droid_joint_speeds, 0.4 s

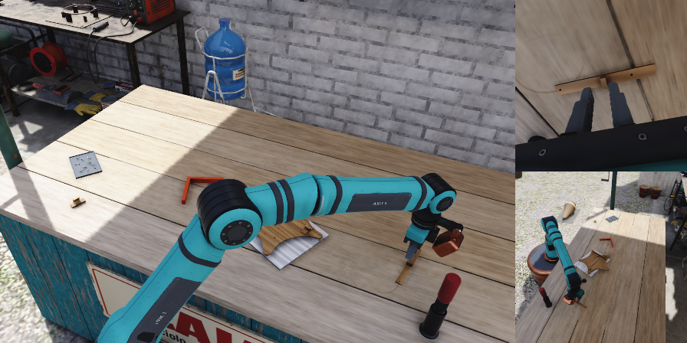R joints 47 31 72 0 77 56, 671 -650 820, -1 1 -100, 98 -22 -1, 22. Base. Camera -267 -566 1732, 73 32 -61, 41 -91 2

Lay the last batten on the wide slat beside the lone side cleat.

[0.00, 0.02, 0.04, 0.00, -0.06, 0.00, 0.80, 0.000, 0.000, 0.000]
